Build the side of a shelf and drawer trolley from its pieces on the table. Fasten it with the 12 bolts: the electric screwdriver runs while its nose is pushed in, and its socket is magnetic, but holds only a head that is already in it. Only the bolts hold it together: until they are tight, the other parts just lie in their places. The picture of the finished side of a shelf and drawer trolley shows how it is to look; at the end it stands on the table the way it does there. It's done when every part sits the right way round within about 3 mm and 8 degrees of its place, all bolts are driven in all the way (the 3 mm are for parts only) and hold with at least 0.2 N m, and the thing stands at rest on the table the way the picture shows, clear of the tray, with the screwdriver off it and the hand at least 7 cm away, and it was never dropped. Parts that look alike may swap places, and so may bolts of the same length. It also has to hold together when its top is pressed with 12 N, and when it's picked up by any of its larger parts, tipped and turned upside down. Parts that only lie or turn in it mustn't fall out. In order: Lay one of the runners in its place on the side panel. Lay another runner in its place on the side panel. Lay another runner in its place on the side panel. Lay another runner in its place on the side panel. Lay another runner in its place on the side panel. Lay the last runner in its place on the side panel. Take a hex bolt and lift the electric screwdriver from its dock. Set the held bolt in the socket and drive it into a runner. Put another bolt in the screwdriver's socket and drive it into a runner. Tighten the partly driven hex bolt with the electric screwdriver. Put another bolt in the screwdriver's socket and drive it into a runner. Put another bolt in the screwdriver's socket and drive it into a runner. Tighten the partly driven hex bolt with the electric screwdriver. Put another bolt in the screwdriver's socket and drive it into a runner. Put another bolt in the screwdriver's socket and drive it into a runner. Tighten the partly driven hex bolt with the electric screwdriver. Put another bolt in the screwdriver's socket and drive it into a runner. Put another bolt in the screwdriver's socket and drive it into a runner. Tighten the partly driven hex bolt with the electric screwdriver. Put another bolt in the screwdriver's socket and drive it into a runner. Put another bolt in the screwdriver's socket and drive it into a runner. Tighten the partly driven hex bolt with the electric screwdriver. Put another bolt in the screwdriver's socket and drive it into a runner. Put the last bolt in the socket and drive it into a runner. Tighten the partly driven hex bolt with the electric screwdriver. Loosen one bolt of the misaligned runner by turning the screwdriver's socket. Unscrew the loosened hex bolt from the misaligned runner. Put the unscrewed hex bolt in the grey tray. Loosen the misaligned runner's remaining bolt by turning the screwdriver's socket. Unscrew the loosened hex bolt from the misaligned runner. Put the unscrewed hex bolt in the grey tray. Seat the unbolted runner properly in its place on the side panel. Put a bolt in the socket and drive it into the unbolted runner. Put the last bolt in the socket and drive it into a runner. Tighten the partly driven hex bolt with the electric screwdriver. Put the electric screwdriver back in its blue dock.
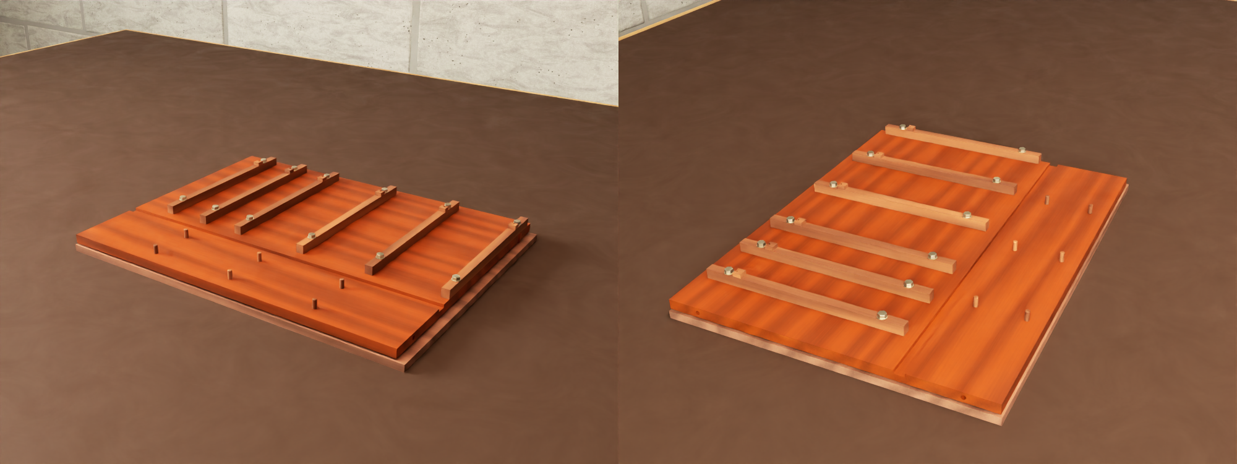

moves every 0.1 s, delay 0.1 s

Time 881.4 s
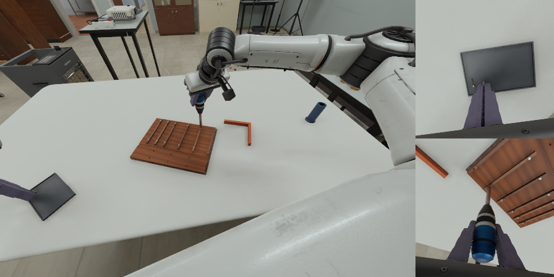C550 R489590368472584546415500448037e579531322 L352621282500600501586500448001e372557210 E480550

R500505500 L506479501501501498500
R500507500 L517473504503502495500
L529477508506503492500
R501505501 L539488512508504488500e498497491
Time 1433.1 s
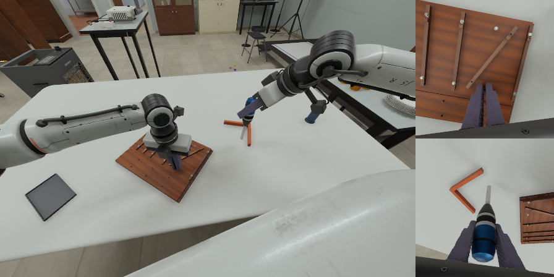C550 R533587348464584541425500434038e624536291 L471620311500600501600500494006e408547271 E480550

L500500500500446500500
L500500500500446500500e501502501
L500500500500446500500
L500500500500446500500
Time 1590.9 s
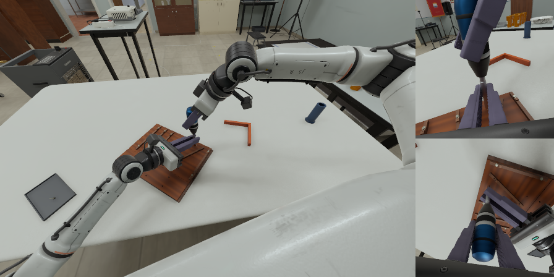C550 R482592341447583519467501406037e590534318 L486613339562533571575502434011e409602229 E480550

hold
hold
hold
hold
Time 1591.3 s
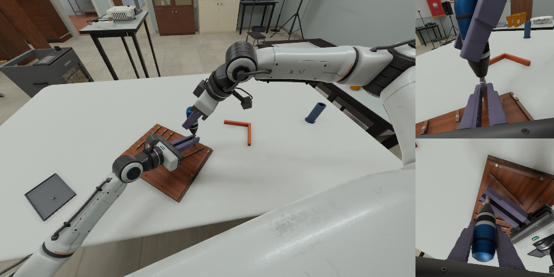C550 R482592341447583519467501406037e591534319 L486613339562533571575502434011e409602229 E480550

hold
hold
hold
hold
hold
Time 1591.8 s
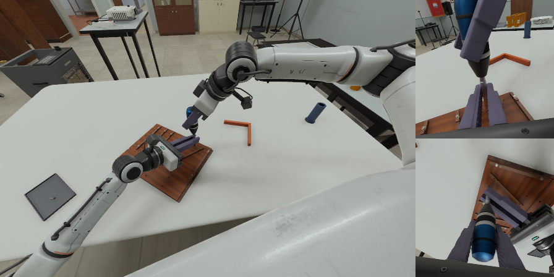C550 R482592341447583519467501406037e590534318 L486613339562533571575502434011e409602229 E480550

hold
R500500500500501500500
R501500500500508500500
R501500502499515500500
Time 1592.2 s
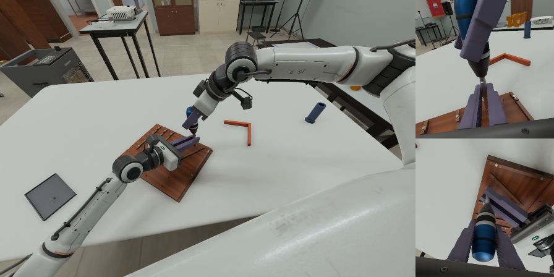C550 R482592341448583521464501407037e590534319 L486613339562533571575502434011e409602229 E480550

R501500502499518500500
R502500502499519500500 L500500499499500500500
R502500502500518500500
R502500501500518500500e485493505
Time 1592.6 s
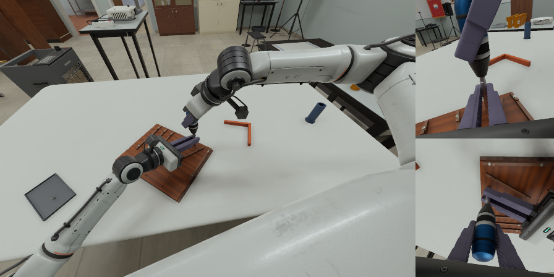C550 R483592341455583534440500420037e587533320 L486613339562533571575502434011e409602228 E480550

R502500502500518499500
R502500502499518499500
R502500502499519500500
R502500501500519500500
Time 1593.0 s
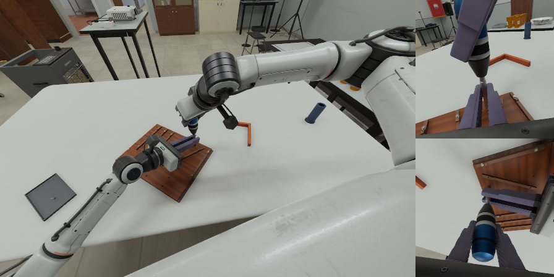C550 R484592342467583545420500440037e580531322 L486613339562533571575501434011e409602228 E480550

R502500501500518500500
R502500501500518500500
R502500501500518500500
R502500500500518500500
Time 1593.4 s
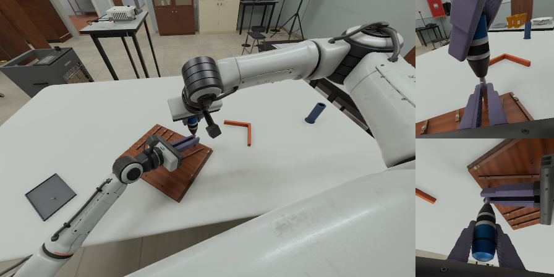C550 R485592342481583552406501465037e570529324 L486613339562533571575501434011e409602228 E480550

R502500500500518500500
R502500500500518500500
R502500500500518500500
R502500500500517500500
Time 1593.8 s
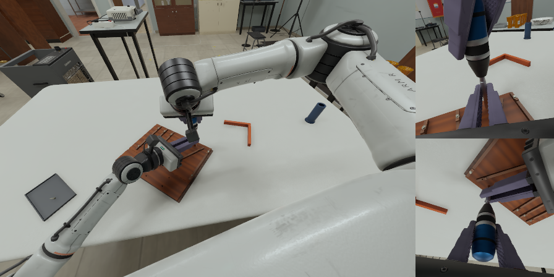C550 R486592342497583556400501493037e560529325 L486613339562533571575501434011e409602228 E480550

R501500500500511500500
hold
hold
hold
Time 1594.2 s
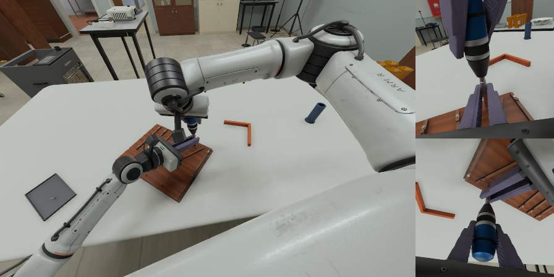C550 R486592342504583556400501507037e554529325 L486613339562533571575501434011e409602228 E480550

L501500499500501501514
L501500499500501501509
hold
hold
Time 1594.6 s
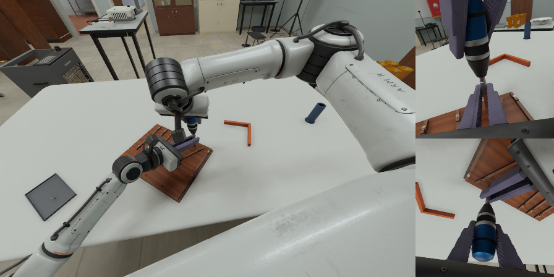C550 R486592342504583556400501506037e554529325 L486613339562533571575501434011e409602228 E480550

L500500500
L501500501500505500500
L501501500500512500500
L499501500500516501500
